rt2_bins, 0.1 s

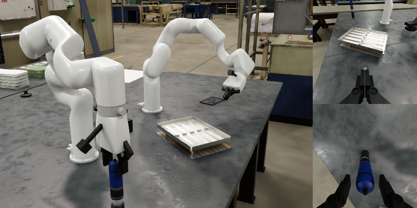R 446 -661 985, 0 0 -100, -93 36 0, 62. L 512 330 908, -22 -84 -49, -97 26 0, 1. Camera 911 -1338 1432, -42 85 -32, 90 44 -1

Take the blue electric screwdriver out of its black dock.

0 128 129 122 128 128 128 101 128 128 128 128 128 128 255
